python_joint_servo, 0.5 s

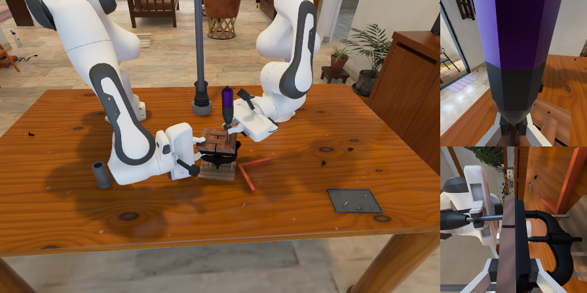R joints 1 38 18 122 79 82 -67, 454 -4 133, -40 92 0, 0 0 -100, 34. L joints 4 2 17 156 130 64 14, 452 83 203, 41 -90 -18, -91 -40 -5, 10. Camera 1118 3 669, -78 6 -63, 7 100 1
right.servo_j([0.024, 0.661, 0.317, 2.135, 1.379, 1.439, -1.174])
right.gripper.move(0.034)
left.servo_j([0.073, 0.032, 0.302, 2.723, 2.275, 1.121, 0.243])
left.gripper.move(0.010)

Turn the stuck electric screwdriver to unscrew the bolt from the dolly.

right.servo_j([0.024, 0.661, 0.317, 2.135, 1.378, 1.440, -1.172])
right.gripper.move(0.033)
left.servo_j([0.072, 0.032, 0.301, 2.724, 2.276, 1.123, 0.237])
left.gripper.move(0.000)
